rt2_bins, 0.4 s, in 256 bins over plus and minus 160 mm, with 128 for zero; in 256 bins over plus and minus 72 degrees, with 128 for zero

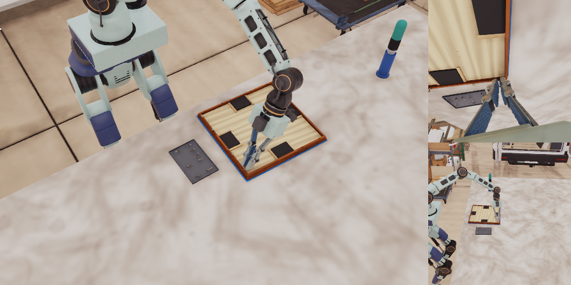R 616 133 50, 6 -46 -89, 99 13 0, 6. Base. Camera 1208 -375 1099, -53 34 -78, 56 83 -1

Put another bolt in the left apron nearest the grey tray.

0 127 128 127 128 128 128 245 128 128 128
